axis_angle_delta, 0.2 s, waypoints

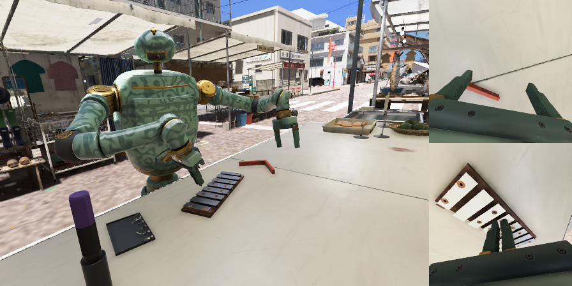R 500 -42 66, -2 40 -92, -100 -9 -1, 6. L 504 412 103, 21 0 -98, 96 -18 20, 105. Base. Camera 1112 -370 374, -81 53 -25, 56 83 -5

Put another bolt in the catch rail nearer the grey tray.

right position: -0.7 2.4 -1.2; rotation: 1.00 0.10 0.00 7.7; gripper: 0.0
left position: 0.0 0.0 0.0
base: 0.0 0.0 0.0
